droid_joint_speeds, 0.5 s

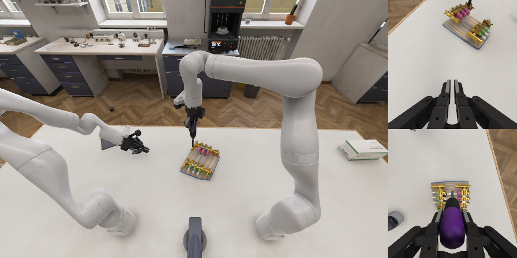R joints 22 34 -39 70 20 82 6, 437 20 292, 0 1 -100, 90 -44 0, 35. L joints -57 46 -41 118 -19 39 110, 417 304 104, 7 -68 -73, -95 -27 16, 7. Camera -81 2 826, 68 2 -73, 3 -100 0

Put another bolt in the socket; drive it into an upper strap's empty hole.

[-0.22, 0.00, 0.01, 0.24, 0.01, -0.22, 0.19, 1.00, 0.25, -0.17, 0.46, -0.41, 0.24, 0.30, -0.55, 0.90]
